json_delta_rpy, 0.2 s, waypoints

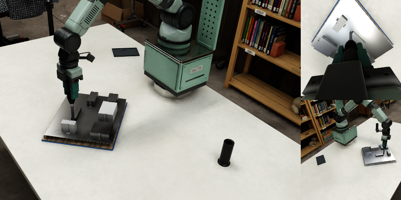R 549 4 931, 0 0 -100, 15 -99 0, 33. Camera 1040 1033 1687, -54 -62 -57, -78 62 7

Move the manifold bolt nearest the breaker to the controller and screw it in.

{"arm": {"position": {"x": 0.7, "y": 3.5, "z": 25.8}, "rotation": {"roll": 0.0, "pitch": 0.1, "yaw": -1.0}, "grip": 0.00}}
